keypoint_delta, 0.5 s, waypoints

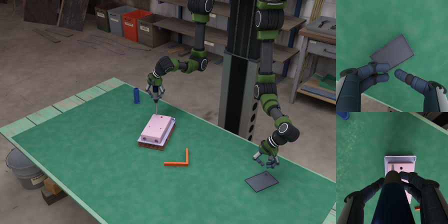R -89 1007 1709, 0 100 4, 98 1 -22, 26, tips 0 -21 144, 12 23 146, -12 21 145. L 471 1122 1206, 0 100 0, -97 0 22, 9, tips 0 13 130, 12 -13 130, -12 -12 130. Base. Camera 1231, -1 55 84, 100 1 0

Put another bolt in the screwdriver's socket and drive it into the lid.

R501515500515501498485500504t500519492i500485496m500486495 L500500500496500501505500499t500500500i500500500m500500500 B500499500
